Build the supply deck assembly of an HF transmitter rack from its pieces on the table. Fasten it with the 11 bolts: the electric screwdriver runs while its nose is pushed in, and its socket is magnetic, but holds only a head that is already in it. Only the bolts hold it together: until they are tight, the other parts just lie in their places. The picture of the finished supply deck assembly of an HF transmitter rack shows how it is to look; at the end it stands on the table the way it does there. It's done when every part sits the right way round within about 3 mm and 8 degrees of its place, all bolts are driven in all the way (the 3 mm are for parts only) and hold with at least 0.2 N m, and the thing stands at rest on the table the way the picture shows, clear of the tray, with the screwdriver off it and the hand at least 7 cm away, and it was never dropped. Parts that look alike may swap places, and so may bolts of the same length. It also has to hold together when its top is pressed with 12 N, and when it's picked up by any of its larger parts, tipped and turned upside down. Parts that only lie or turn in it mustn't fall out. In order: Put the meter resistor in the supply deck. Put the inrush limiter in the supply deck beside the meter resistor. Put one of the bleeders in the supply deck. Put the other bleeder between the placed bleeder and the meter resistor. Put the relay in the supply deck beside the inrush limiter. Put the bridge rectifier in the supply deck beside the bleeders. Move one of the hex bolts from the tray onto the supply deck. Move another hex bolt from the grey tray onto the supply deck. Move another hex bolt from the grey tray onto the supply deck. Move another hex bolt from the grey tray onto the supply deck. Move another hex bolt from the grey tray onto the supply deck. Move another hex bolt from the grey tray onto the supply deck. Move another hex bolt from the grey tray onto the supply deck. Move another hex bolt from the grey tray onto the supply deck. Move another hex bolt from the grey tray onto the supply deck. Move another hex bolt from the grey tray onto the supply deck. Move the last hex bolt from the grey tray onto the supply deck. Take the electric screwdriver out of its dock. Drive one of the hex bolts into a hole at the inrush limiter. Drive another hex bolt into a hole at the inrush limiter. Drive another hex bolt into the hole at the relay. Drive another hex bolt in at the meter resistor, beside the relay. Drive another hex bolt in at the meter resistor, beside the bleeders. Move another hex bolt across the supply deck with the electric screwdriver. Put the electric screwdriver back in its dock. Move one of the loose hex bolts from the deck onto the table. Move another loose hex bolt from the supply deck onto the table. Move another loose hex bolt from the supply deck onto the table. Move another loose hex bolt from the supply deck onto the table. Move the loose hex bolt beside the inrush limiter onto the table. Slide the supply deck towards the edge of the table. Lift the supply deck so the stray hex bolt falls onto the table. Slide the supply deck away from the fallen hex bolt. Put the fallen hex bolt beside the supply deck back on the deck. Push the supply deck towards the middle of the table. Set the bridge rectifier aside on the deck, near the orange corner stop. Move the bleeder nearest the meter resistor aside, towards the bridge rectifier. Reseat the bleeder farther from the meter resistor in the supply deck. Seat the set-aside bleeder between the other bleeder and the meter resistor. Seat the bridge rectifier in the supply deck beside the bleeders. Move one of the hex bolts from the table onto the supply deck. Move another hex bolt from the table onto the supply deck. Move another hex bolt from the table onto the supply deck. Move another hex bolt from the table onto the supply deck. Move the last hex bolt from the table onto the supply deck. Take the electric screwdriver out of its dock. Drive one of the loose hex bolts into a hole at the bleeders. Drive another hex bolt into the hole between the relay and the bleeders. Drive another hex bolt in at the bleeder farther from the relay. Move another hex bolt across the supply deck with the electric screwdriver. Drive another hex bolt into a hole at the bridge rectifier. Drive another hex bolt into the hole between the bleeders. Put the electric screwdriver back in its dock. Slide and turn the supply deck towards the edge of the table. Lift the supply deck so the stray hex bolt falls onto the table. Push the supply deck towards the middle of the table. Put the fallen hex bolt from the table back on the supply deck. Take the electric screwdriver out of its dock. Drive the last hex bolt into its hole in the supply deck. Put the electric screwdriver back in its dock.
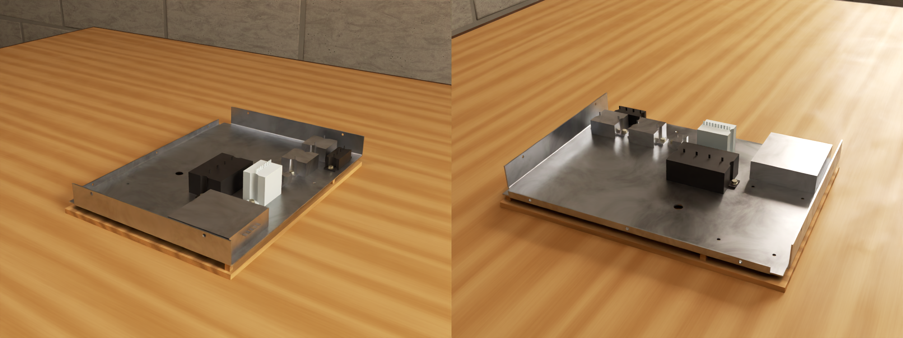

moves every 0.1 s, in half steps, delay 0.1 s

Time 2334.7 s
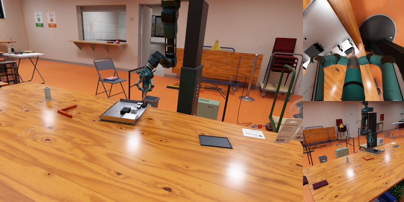C520 R495596561497600492596504526024t500479636i518510636m483510636e542553628

Ri478493484m523489479
Ri478493485m523489480
Ri478493484m523489480
Ri478493484m523489479
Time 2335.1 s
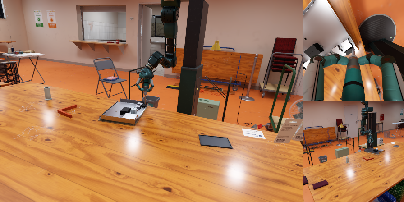C520 R495596561497600492596504526024t500479636i518510636m483510636e542553628

Ri478493484m523489479
Ri478493484m523489480
Ri478493484m523489480
Ri478493484m523489480
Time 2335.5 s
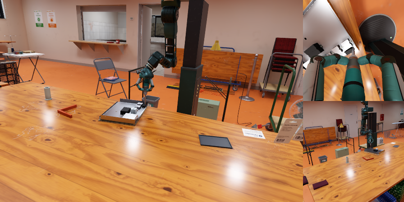C520 R495596561497600492596504526024t500479636i518510636m483510636e542553628

Ri478493484m523489479
Ri478493484m523489479
Ri478493484m523489480
R500496500i478493484m523489480
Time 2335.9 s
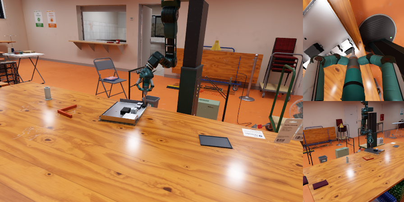C520 R495596561497600492596504526024t500479636i518510636m483510636e542553628

R500494500i478493484m523489480
R501486502i478493484m523489480
R501474502i478493484m523489480
R501470502i478493484m523489480
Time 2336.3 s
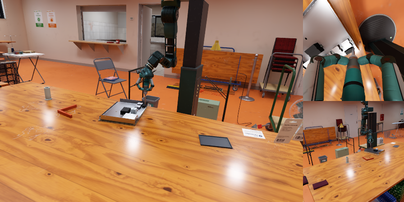C520 R496595561497600492596505526024t500479636i517510636m483510636e542553628

R503474500i478493484m523489480
R503482500i478493484m523489480
Ri478493484m523489480
Ri478493484m523489480
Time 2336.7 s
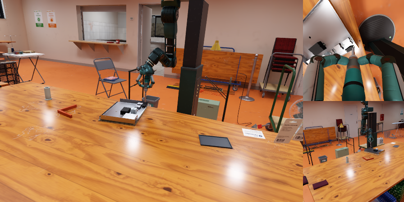C520 R496590561497600492596505526024t500479636i517510636m483510636e541553628

Ri478493484m523489480
Ri478493484m523489480
Ri478493484m523489480
Ri478493484m523489480
Ri478493484m523489480
R499498498502500499500i478493484m523489480
R495496491506500498500i478493484m523489480
R486494480509500498500i478493484m523489480
